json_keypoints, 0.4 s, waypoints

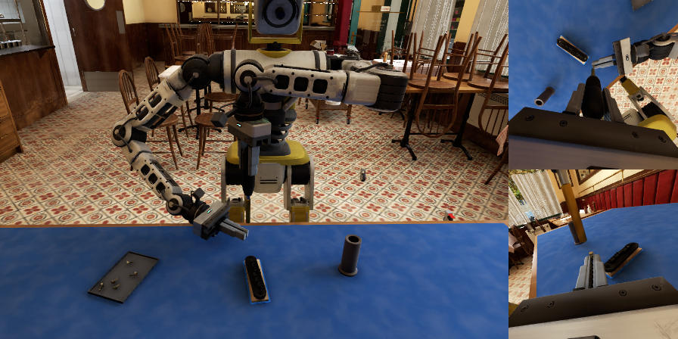R 345 -94 67, 50 86 -13, 87 -50 -1, 4. L 347 -81 263, 0 0 -100, -86 -50 0, 31. Base. Camera 1024 -97 588, -90 4 -44, 4 100 2
{"right": {"points": [285.4, -196.6, 82.3, 334.8, -87.7, 67.1, 355.2, -99.5, 67.0]}, "left": {"points": [347.2, -80.2, 383.5, 325.0, -93.6, 263.5, 369.4, -67.8, 263.4]}, "base": [0.0, 0.0, 0.000]}

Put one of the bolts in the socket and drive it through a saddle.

{"right": {"points": [285.2, -196.0, 81.9, 333.5, -86.4, 66.7, 356.0, -99.4, 66.5]}, "left": {"points": [347.2, -80.9, 382.0, 338.6, -86.5, 262.1, 355.9, -76.4, 262.0]}, "base": [-0.1, 0.0, 0.000]}
